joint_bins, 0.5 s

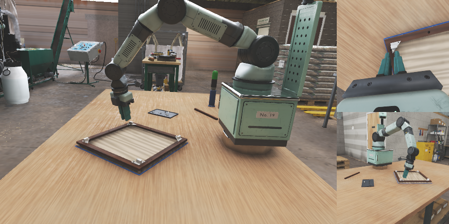R joints -7 63 -19 84 8 43 -60, 517 -120 60, -15 -19 -97, -77 63 0, 13. Camera 373 879 396, -4 -96 -29, -100 3 5

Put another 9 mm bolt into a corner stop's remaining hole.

205 100 179 175 137 75 50 54
